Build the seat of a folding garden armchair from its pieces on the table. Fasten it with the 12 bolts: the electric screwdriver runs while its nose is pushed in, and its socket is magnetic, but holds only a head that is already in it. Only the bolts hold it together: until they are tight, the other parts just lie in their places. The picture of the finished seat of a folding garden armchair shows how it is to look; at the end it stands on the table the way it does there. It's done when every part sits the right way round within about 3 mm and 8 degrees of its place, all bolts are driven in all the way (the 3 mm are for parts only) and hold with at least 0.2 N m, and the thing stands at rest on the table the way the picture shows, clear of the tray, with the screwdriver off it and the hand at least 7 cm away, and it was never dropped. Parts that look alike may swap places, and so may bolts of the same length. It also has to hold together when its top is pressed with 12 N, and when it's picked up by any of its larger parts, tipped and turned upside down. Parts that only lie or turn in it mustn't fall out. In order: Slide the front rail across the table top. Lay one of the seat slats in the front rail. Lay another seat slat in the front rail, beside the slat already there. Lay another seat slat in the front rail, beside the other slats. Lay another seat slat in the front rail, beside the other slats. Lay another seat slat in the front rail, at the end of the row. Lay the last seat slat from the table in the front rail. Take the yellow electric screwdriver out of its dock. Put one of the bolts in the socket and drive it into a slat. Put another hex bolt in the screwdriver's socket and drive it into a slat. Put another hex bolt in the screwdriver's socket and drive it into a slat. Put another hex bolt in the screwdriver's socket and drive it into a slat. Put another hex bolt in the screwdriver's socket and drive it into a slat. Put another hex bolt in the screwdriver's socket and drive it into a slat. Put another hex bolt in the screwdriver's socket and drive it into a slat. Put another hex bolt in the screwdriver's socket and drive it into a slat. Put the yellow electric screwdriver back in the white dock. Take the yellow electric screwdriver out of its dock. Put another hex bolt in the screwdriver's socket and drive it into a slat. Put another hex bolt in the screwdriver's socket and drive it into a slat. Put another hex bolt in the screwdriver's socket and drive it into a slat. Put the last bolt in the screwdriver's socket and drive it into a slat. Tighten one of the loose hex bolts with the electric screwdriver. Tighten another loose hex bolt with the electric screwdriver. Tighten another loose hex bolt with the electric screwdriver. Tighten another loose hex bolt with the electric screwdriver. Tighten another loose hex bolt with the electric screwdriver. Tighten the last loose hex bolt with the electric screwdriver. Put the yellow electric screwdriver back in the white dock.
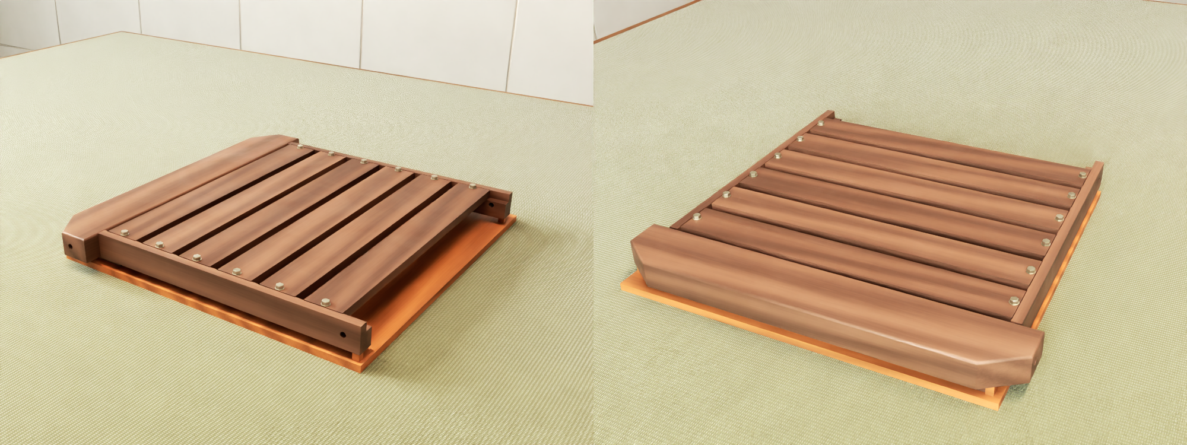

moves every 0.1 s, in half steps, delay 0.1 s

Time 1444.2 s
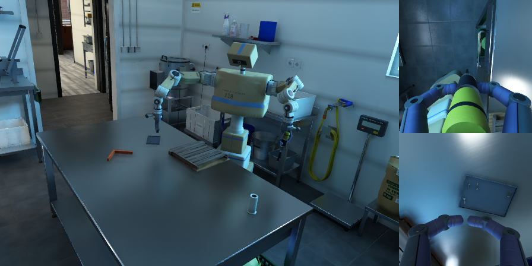C522 R438699747499600500474500597006t500488630i500510630e462607793 L640670658501600500422501438023t500522630i500482629e657588711

hold
hold
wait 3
B500501497
B500502490
B500503480
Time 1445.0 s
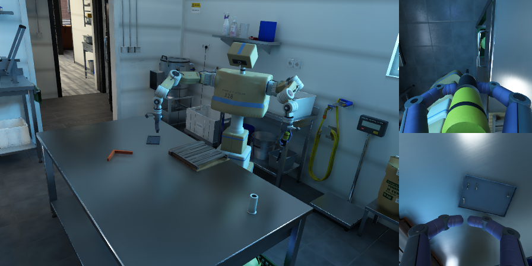C522 R437699748499600500475500597006t500488630i500510630e462607793 L640670657501600500422501438023t500522630i500482629e657588711

B500505470
B500506462
B501507453
B501509445
B501510438
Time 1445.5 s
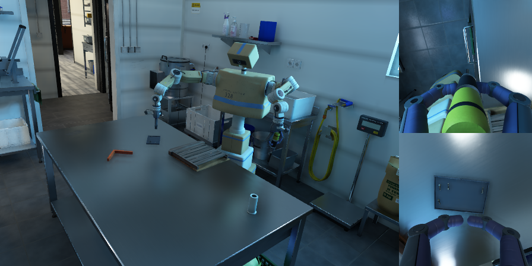C522 R433699767499600500488500599006t500488630i500510630e463607807 L621670651501600500414501449023t500522630i500482629e647588703

B501511431
B501512427
B501513421
B501514417
B501513417
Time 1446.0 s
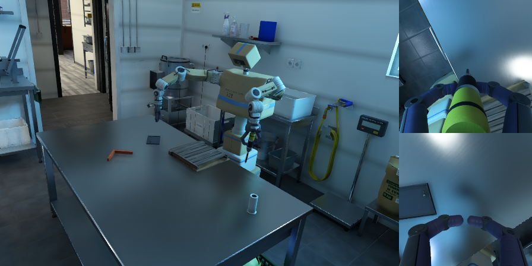C522 R432699803499600500511500599006t500488630i500510630e471607836 L588670645501600500404501471023t500522630i500482629e622588689

B501514414
B501514416
B501513418
B501513420
B501512424
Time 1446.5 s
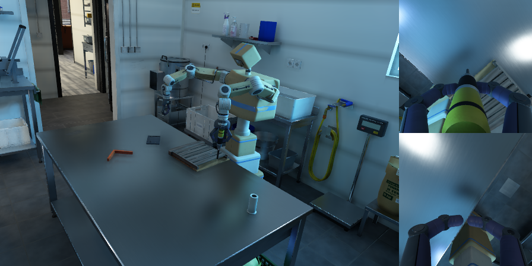C522 R444699851499600500543500590006t500488630i500510630e490607868 L540670651501600500400501504023t500521630i500482629e590588681

B501512428
B501511434
B500509442
B500508448
B501507458
